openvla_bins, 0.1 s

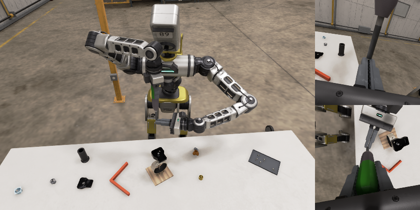R -10 -50 855, 3 76 65, 31 61 -73, 30. L 3 86 968, -96 -6 26, 24 -65 73, 2. Base. Camera 944, -3 -76 -65

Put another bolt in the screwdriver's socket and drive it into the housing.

127 128 128 128 128 128 2 128 128 128 128 128 128 0 128 128 128
